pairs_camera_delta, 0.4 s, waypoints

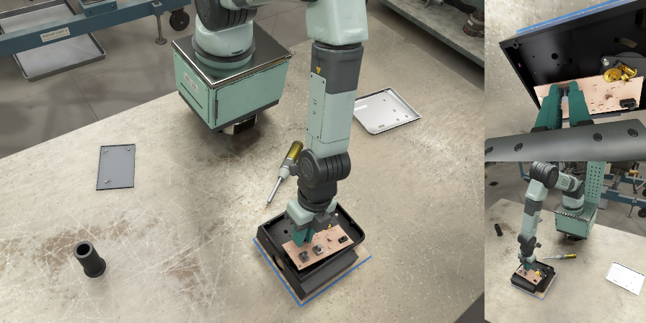R 135 171 814, -7 74 67, 87 -29 40, 15. Camera 829, 8 -60 -80

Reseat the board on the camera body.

position x=+0 y=+3 z=-3 rotation rx=-0.5 ry=-1.1 rz=-2.2 grip=-15
